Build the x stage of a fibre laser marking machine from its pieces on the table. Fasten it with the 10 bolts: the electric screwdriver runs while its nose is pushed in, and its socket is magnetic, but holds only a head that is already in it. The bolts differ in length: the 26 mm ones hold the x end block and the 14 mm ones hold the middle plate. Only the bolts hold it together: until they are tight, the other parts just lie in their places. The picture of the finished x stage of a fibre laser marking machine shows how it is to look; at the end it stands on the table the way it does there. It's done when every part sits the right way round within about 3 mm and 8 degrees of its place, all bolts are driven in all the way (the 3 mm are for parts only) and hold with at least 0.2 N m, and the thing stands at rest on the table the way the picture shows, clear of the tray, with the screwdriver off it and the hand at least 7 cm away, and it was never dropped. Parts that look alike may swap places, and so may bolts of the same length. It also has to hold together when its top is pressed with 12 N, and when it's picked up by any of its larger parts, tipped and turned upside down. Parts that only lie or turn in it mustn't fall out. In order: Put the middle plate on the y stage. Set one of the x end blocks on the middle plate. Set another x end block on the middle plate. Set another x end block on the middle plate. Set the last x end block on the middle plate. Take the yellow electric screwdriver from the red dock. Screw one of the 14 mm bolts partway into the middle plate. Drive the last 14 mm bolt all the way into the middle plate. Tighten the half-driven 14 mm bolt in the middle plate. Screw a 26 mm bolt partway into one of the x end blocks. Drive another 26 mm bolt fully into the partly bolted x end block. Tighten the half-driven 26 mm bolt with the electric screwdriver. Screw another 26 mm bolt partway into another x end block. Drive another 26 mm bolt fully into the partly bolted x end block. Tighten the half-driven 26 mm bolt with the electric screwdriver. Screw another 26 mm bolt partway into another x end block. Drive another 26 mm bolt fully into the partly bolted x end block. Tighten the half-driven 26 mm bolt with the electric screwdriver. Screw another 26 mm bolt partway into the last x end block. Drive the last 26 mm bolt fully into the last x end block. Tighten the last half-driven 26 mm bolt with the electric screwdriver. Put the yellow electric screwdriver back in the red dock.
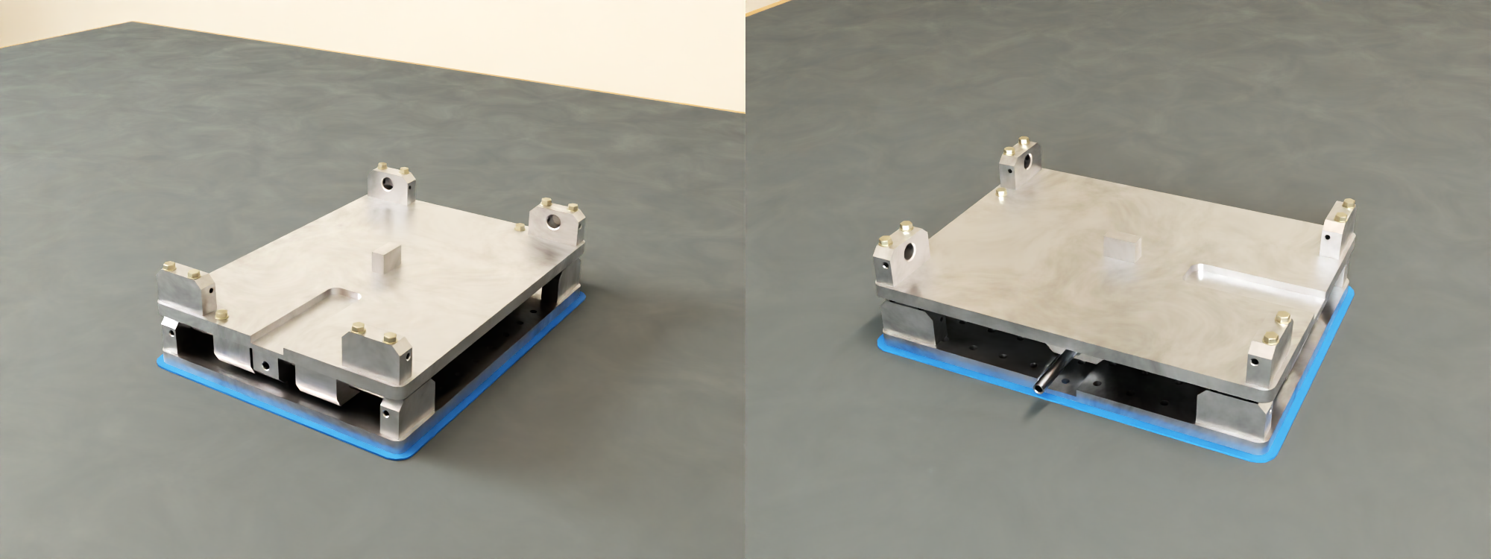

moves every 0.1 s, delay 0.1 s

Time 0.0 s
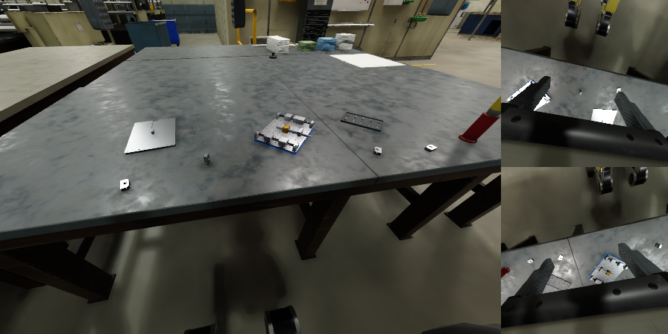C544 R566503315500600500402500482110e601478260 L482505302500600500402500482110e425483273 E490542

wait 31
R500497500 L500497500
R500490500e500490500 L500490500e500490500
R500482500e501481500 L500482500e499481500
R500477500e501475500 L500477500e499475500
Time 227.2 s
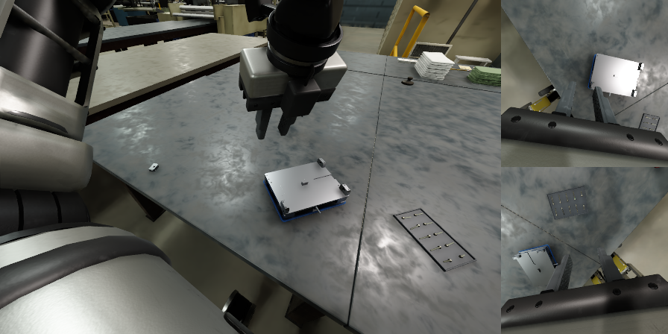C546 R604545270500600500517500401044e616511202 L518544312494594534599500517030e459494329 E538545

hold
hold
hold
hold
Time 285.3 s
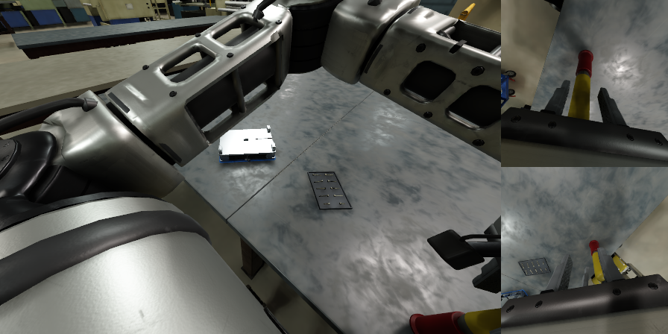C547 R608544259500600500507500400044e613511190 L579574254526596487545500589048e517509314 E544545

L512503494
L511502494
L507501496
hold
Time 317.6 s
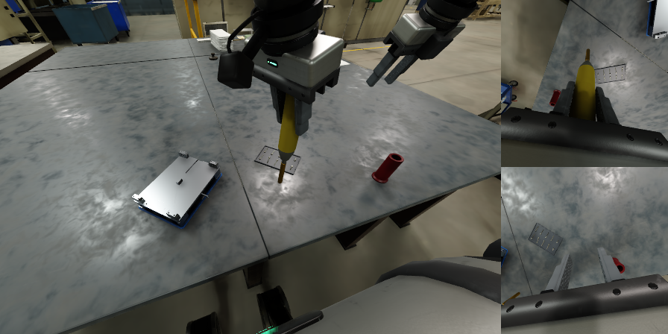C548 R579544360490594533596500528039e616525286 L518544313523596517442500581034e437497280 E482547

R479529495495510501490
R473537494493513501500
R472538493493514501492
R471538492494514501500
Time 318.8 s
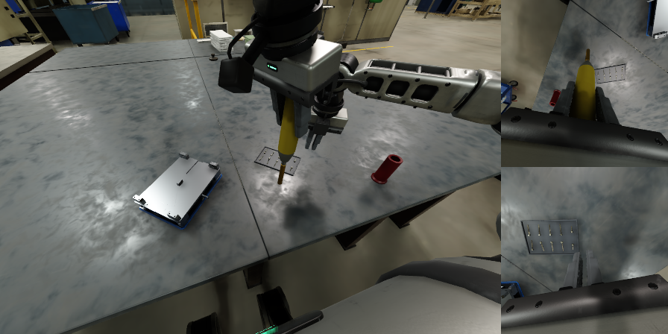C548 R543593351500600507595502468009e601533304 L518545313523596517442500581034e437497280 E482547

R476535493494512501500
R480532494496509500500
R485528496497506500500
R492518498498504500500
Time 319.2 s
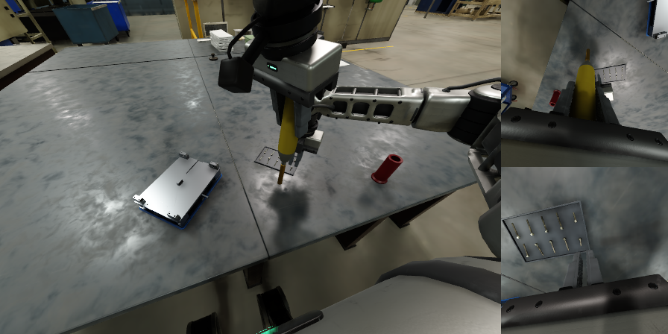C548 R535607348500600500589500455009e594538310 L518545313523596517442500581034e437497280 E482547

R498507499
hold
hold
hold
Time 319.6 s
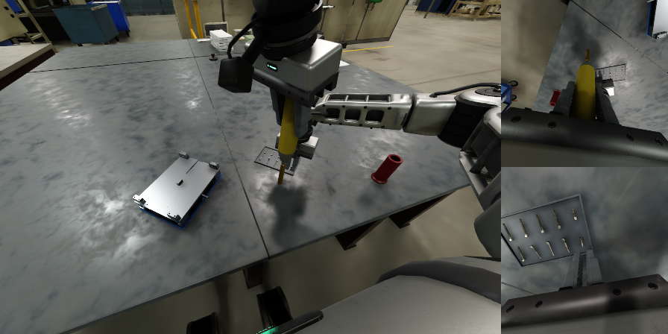C548 R534609348500600499589500454009e593539310 L518545313523596517442500581034e437497280 E482547

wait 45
R500502502500501500500
R500506505500504500500
R501509506501505500500
R501509505501504500500
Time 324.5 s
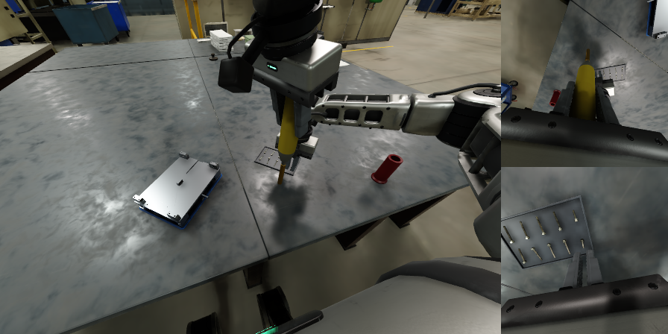C548 R534611350500600499587500450009e592540310 L518545313523596517442500581034e437497280 E482547

R500507503500503500500
R500506503500502500500
R501505502
R501505500500501500500
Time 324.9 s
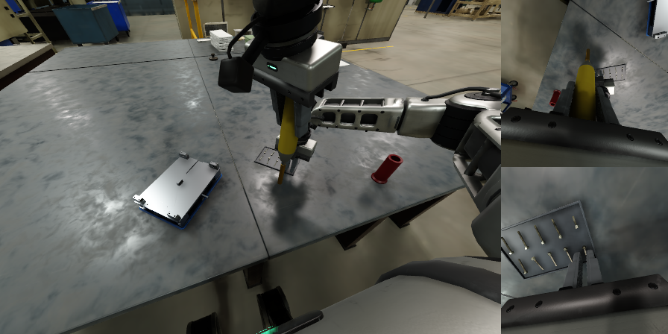C548 R534614351500600500585500447009e591541311 L518545313523596517442500581034e437497280 E482547

R500504500
R500502500
hold
hold
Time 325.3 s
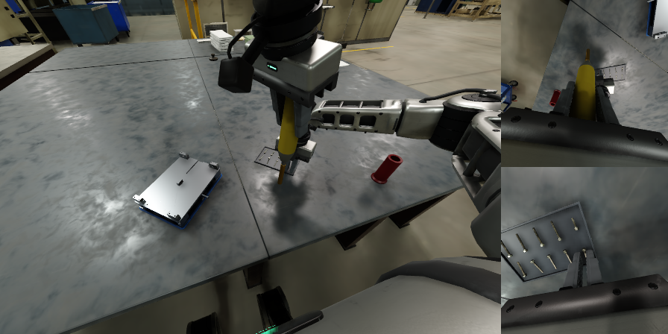C548 R534614351500600500584500446008e591542311 L518545313523596517442500581034e437497280 E482547

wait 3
R500502500500500500492
R501502499
hold
hold
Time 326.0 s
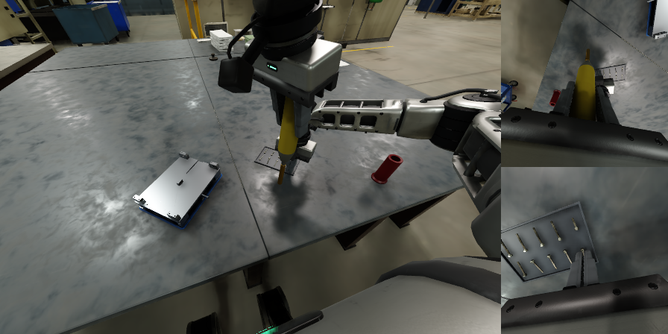C548 R534614351500600500584500446002e592542311 L518545313524596517442500581034e437497280 E482547

hold
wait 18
R501501499500499500500 L498499500500499500500
R499494498499497501500 L491500502498493499500
R497487497498493502500 L483501503496487498500
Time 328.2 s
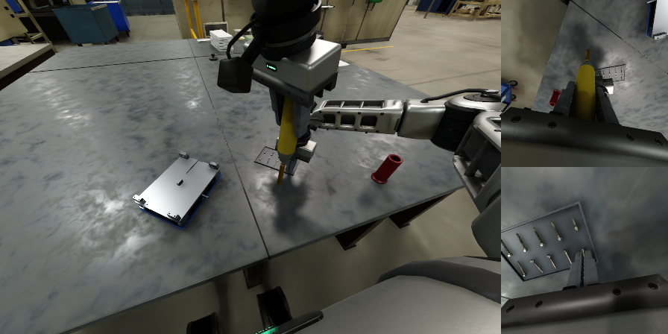C548 R534614351499600500585500448002e592541310 L517545313523596517438501579034e436497280 E482547

R491485496498487505500 L479502504496484497500
R488488494498482507500 L479502504496483497500
R486491493498478509500 L479502504496483497500
R484493493498475510500 L479502503496484497500
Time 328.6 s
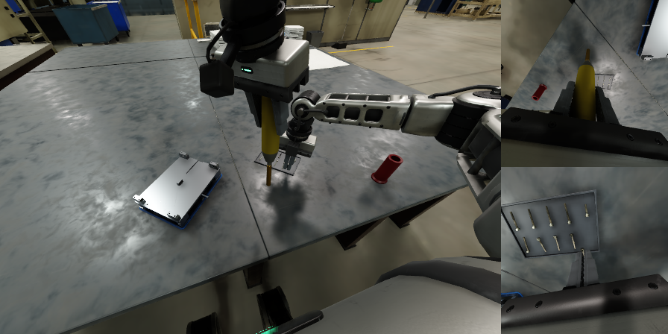C548 R530608348490599495595508471002e593540310 L507546315523596517421509560034e428498278 E482547

R482495492499474512500 L479501503497484496500e482498493
R482495492500474513500 L480501504497484496500
R483496492501475513500 L480501504497484496500
R483495492502475513500 L479501504497484496500
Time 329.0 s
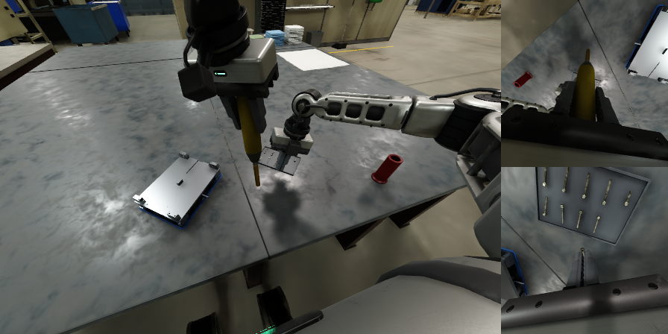C548 R522606345475596488596526510002e593542310 L499547317525595518409516539034e420498276 E482547

R482495492503475514500 L478502504498484496500
R482494492504475515500 L479502504498483496500
R483494493505475515500 L480502504498483495500e483499490
R483495492506476516500 L479501504498484495500
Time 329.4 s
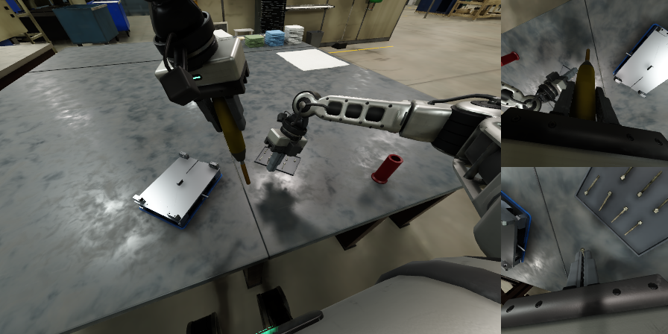C548 R514604342460590481578544546002e593544309 L489549319526594521404524514034e412498272 E482547

R482495492507477516500 L479501504499484495500
R483494492508478517500 L479501505499484496500
R483494493509478517500 L479501505499484496500
R483494493511479518500 L479501504500484495500
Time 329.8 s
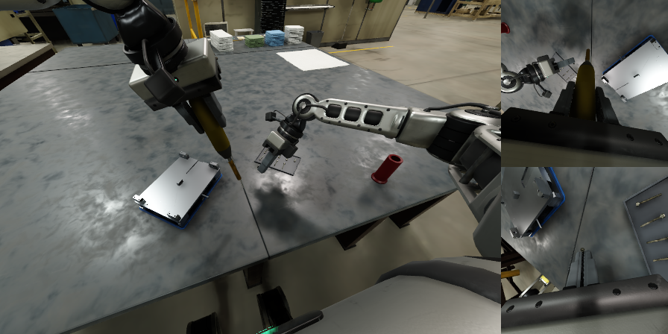C548 R507601338446581476545552573002e593548308 L480550321527593526405530490034e405499267 E482547

R482494492512480518500 L478501504501484495500e484499486
R483493492512481518500 L479501504500484495500
R483493493513482519500 L481502505500484495500
R482493494515484519500 L482503505501485496500
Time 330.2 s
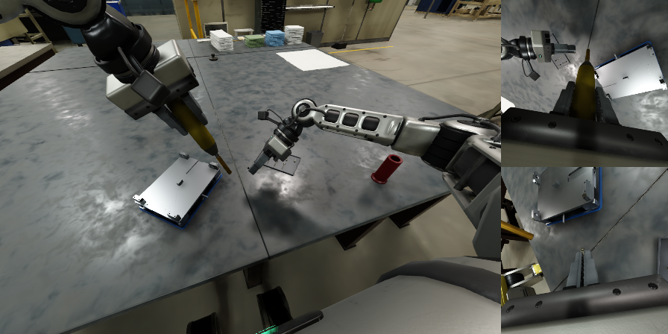C548 R499598335433568472507544590002e593553307 L471551323526591533413537467034e398500262 E482547

R483493493516485519500e500509497 L486505505501488496500
R483493492516486519500 L490507504501491497500
R484495493516487518500
R483496493515489517500 L499500500500498499500
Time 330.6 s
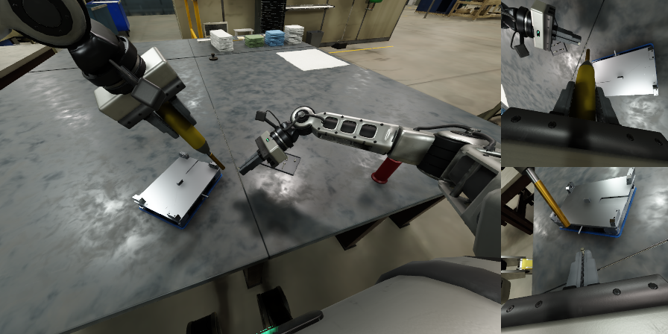C548 R491595332421555471478518596002e592557305 L466553325525589538420541456034e396501260 E482547

R483498494513493513500
R484501494510495509500
R490501496505497505500
hold
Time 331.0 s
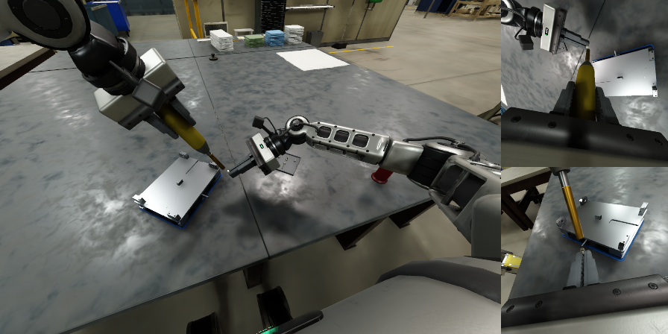C548 R485595330416547472468500595002e590562304 L466553325525589538421542455034e396501260 E482547

hold
hold
hold
hold
hold
hold
hold
hold
hold
hold
hold
hold
hold
hold
hold
hold
R500500500
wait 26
R500500500501500500507
R499499500
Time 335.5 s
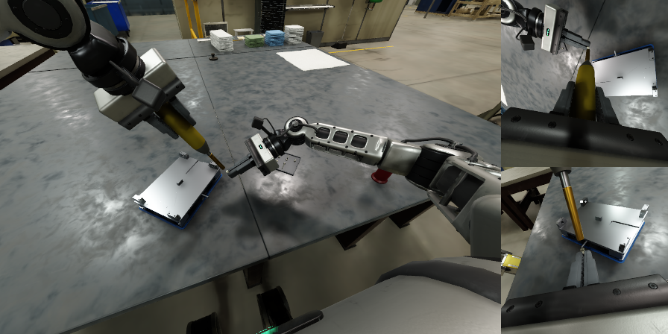C548 R485595330416547472469500595002e590562304 L466553325525589538421542455034e396501260 E482547

R498497499500500500500
R496495499
R495494499
R496494499
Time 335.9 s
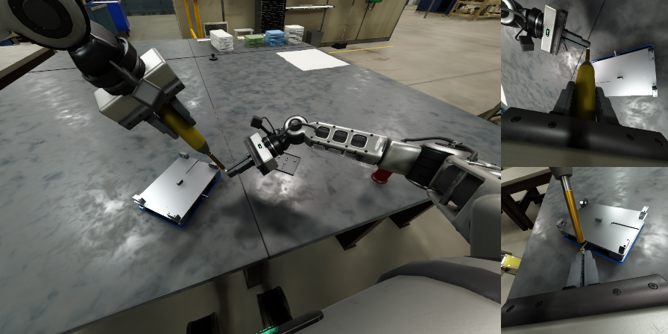C548 R484594330416547472469500595002e589562305 L466553325525589538421542455034e396501260 E482547

R497495499
R498495499
R499496499
R498494500 L500499500501500500500
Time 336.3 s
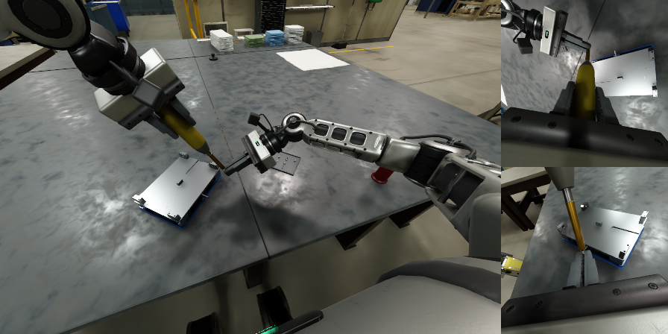C548 R483592329416547472469500595002e589561306 L466553325525589538421541455034e395501260 E482547

R497493499
R496493499500500501507
R496493499
R496492499
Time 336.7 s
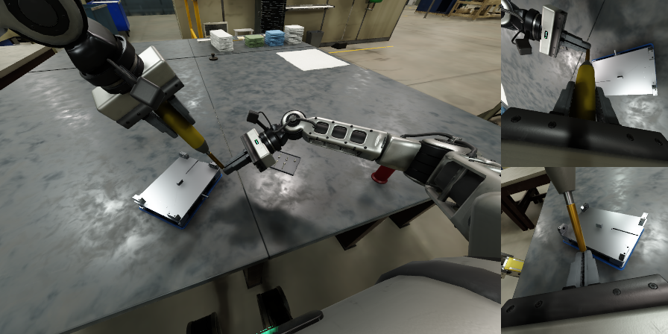C548 R482590329417548473469500595002e589560306 L466553325525589538421541456034e395500259 E482547

R497493498
hold
hold
R499498500
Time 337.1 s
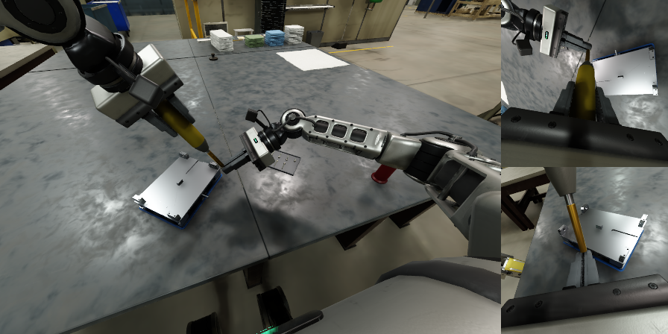C548 R482590329417548473469500595002e589560306 L466552325526589539421542456034e395500259 E482547

R500502500
R501503500
hold
R500499500
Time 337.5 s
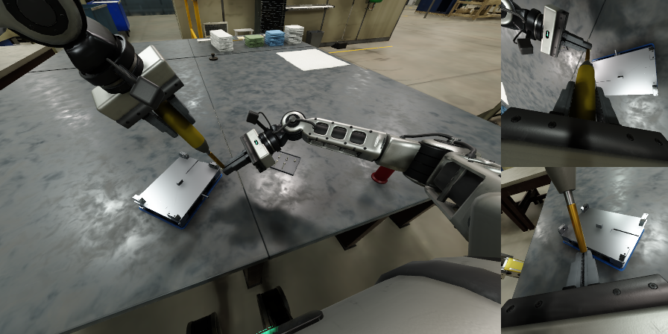C548 R482591329416547472469500595002e589561306 L466553325525589539421542456034e395501259 E482547

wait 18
R500499500
R501501500
R501502501
R502504501
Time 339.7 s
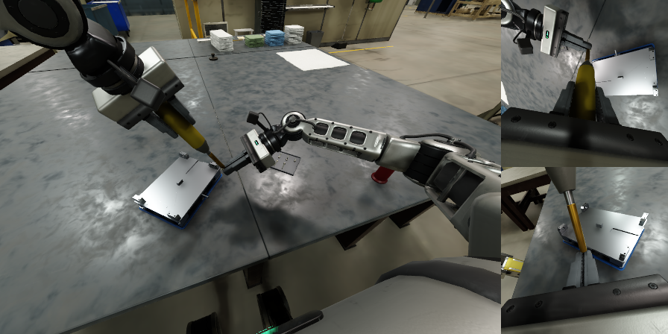C548 R482591329416547472469500595002e589561306 L466553325525589539421542456034e395501260 E482547

R503505501
R504507500
R503507500
R503507501
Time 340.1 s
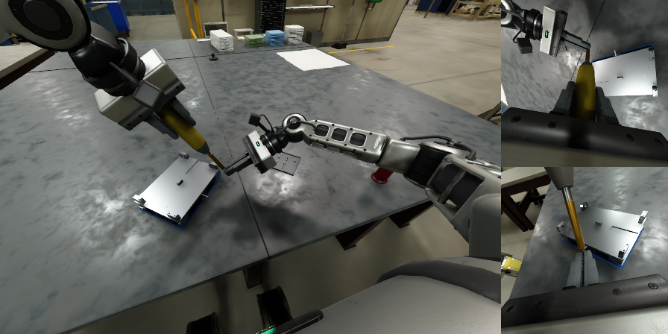C548 R483593330416547472469500595002e589562305 L466553325525589538421542456034e395501260 E482547

R502506501
R501504500
hold
hold
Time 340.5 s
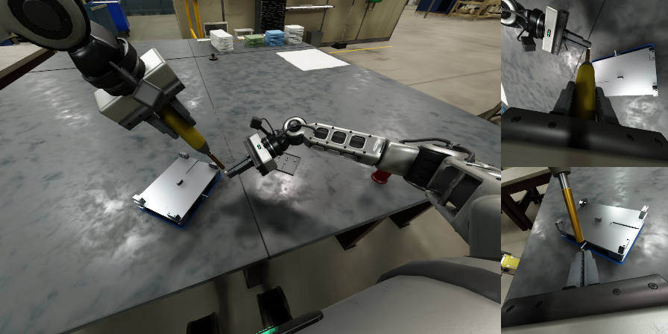C548 R484595330416547472469500595002e589563305 L466553325525589538421542456034e395501260 E482547

hold
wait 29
R500498500
R499496500
R499494500
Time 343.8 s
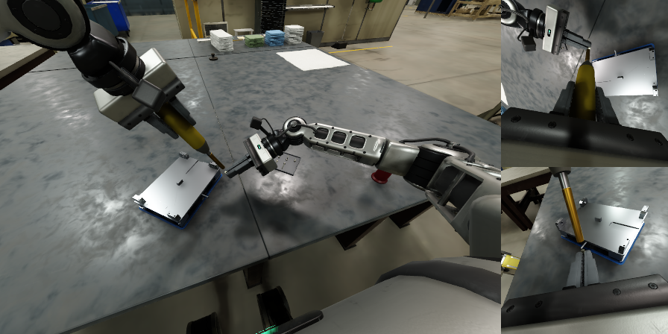C548 R484595330416547472469500595002e589562305 L466553325525589538421542456034e395501260 E482547

R498493500
R498494500
R498494499
R498495499
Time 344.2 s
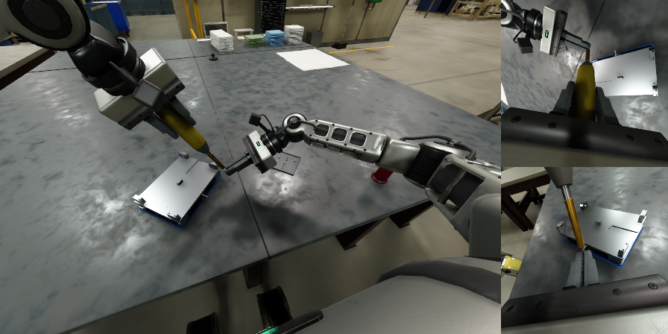C548 R483592330416547472469500595002e589561305 L466553325525589538421542456034e395501260 E482547

R499496499
R498496499
R498495499
R497493499
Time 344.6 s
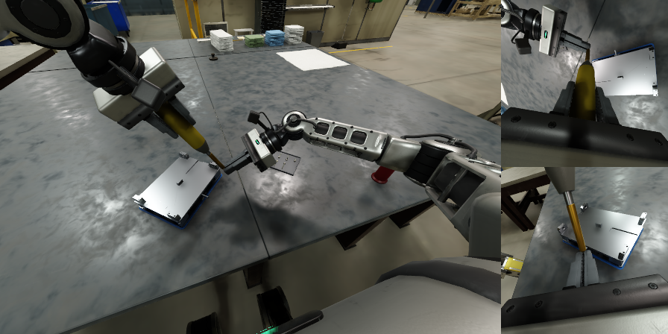C548 R483591330416547472469500595002e589561306 L466553325525589538421542456034e395500260 E482547

R496492499
R496492499
R496493498
hold
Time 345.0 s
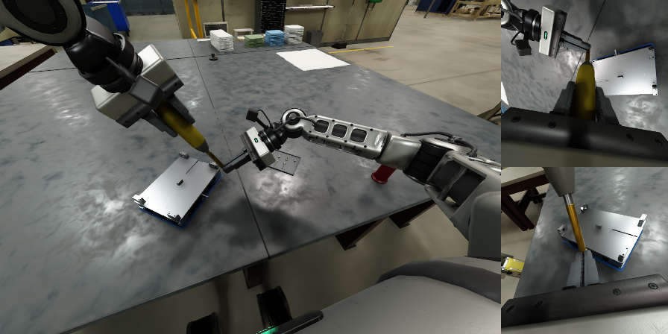C548 R482589330417548473469500595002e589560306 L466552325525589539421542456034e395500259 E482547

hold
R499497500
R501501500
R501503500
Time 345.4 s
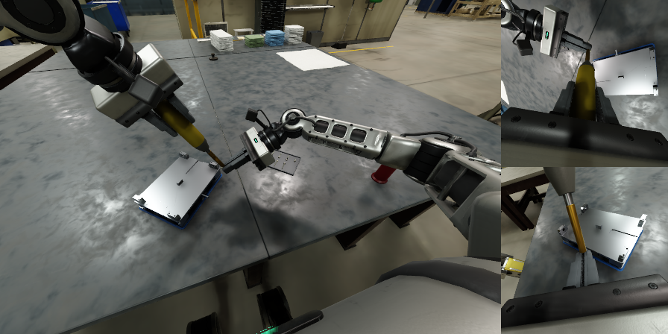C548 R482590329417548473469500595002e589561306 L466552325525589539421542456034e395500259 E482547

R501500500
R500498500
hold
hold
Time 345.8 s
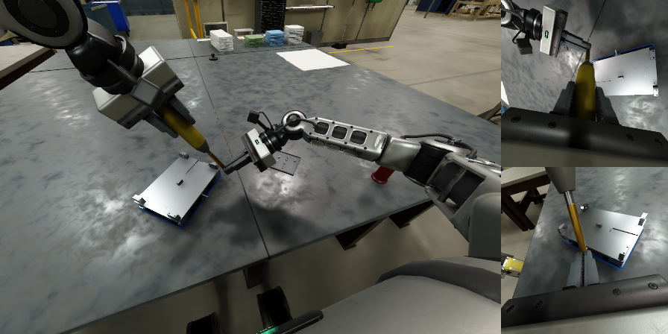C548 R482591330416547472469500595002e589561306 L466553325525589539421542456034e395501259 E482547

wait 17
R500499500
R501501500
R502503501
R502504501
R503506500
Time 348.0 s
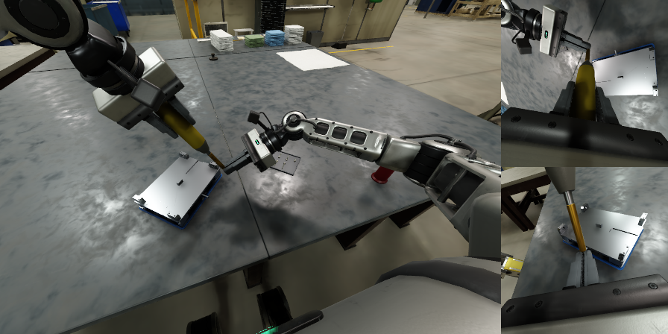C548 R483591330416546472469500595002e589561305 L466553325525589538421542456034e395501260 E482547

R503508500
R503507501
R503506501499500500500
R503505500
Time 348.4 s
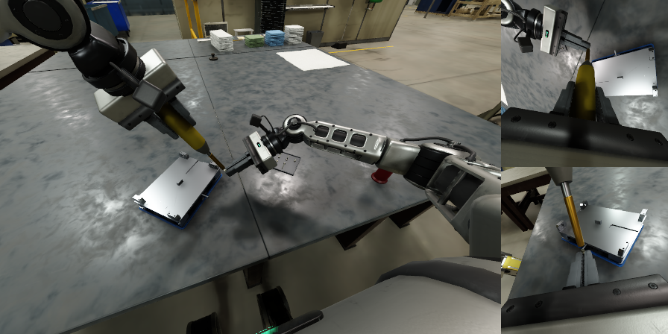C548 R484594330416546472469500595002e589562305 L466553325525589538421542456034e395501260 E482547

R501504500
hold
hold
hold
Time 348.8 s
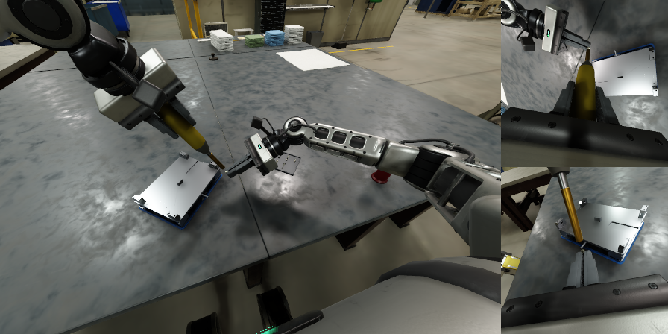C548 R484595330416546472469501595002e589563304 L466553325525589538421542456034e395501260 E482547

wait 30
R500499500500500500508
R499497499
R497495499
R497495500
R497495499
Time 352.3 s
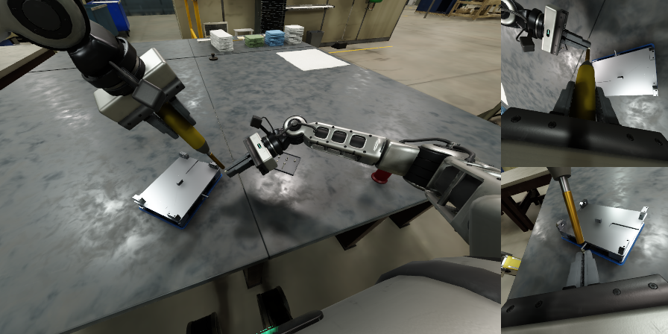C548 R484594330416546472469501595002e589562305 L466553325525589538421542456034e395501260 E482547

R498494499
R498495499
R498495499
R498495499
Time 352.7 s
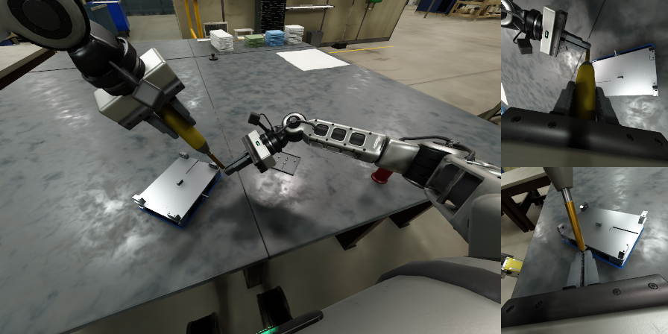C548 R483592330416546472469501595002e589562305 L466553325525589538421542456034e395501260 E482547

R498495499
R498494499500500500500
R497493499
R496493499
